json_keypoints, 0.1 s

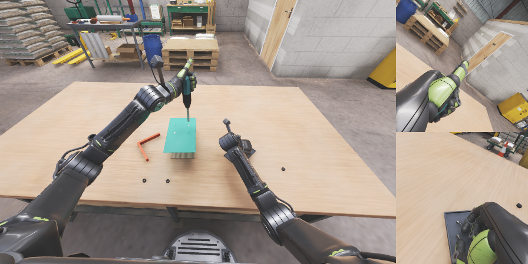R 546 -196 764, 33 6 -94, 18 -98 0, 5, tips 18 33 106, 18 62 108, 6 43 74, -10 40 66, -22 39 60. L 618 2 1116, 30 -95 -12, -95 -31 2, 0, tips 65 -96 80, 22 -35 67, 5 -34 71, -11 -34 72, -28 -40 77. Base. Head 2 47. Camera 104 3 1366, 68 2 -73, 3 -100 0
{"right": {"points": [506.2, -203.4, 876.8, 543.9, -183.6, 764.0, 548.5, -207.9, 763.9], "thumb": [17.5, 32.7, 106.1], "index": [18.3, 61.6, 108.1], "middle": [5.8, 43.4, 73.7], "ring": [-9.8, 40.3, 65.6], "little": [-21.6, 39.4, 59.8]}, "left": {"points": [581.3, 115.9, 1130.3, 608.0, -0.7, 1116.2, 627.0, 5.4, 1115.7], "thumb": [64.7, -95.7, 79.6], "index": [22.3, -35.5, 66.8], "middle": [5.1, -34.3, 70.6], "ring": [-11.4, -34.5, 72.5], "little": [-27.9, -40.3, 76.5]}, "base": [0.0, 0.0, 0.000], "head": [0.034, 0.819]}

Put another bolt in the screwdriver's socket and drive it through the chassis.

{"right": {"points": [506.0, -203.4, 875.2, 543.7, -183.8, 762.4, 548.2, -207.6, 762.3], "thumb": [17.5, 32.6, 106.1], "index": [18.4, 60.8, 108.1], "middle": [6.2, 43.1, 73.5], "ring": [-9.9, 40.2, 65.6], "little": [-21.3, 39.5, 59.1]}, "left": {"points": [581.2, 115.8, 1131.9, 607.9, -0.7, 1116.7, 626.9, 5.5, 1116.3], "thumb": [64.6, -95.8, 79.5], "index": [21.8, -37.9, 62.4], "middle": [5.0, -36.6, 64.2], "ring": [-11.1, -36.3, 68.3], "little": [-27.9, -39.7, 74.0]}, "base": [0.0, 0.1, 0.000]}
